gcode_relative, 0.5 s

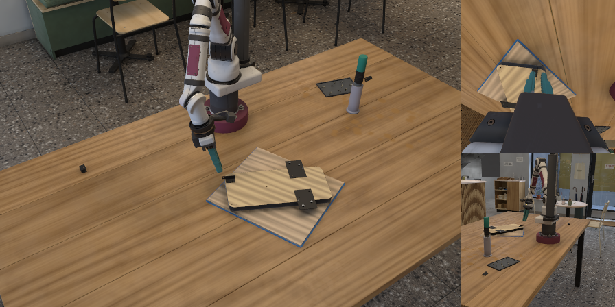R 279 -201 82, 16 21 -96, -89 45 -5, 11. Camera 1183 -754 1045, -63 42 -65, 55 83 0

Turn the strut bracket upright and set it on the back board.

G91 G1 X-8.9 Y-28.2 Z23.9 A-3.0 B-0.5 C1.2 S32.5
